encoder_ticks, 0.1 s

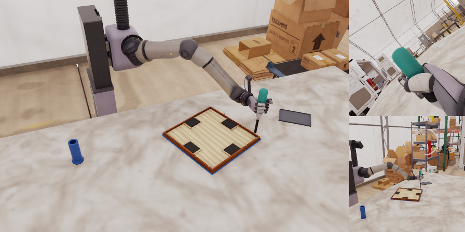R joints 119 43 -14 64 38 64 57, 498 -695 188, 72 -68 11, -69 -72 9, 0, tips 30 49 88, 16 28 65, 5 26 63, -7 23 60. Torso joints 644. Base. Camera -232 -1495 914, 28 74 -61, 94 -35 0
3400,2540,1884,2777,2480,2776,2700,0,30,49,88,16,28,65,5,26,63,-7,23,60,644,0,0,2048

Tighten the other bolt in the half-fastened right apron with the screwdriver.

3407,2540,1884,2782,2481,2773,2698,0,29,60,82,16,36,42,5,39,47,-8,35,42,644,0,0,2048
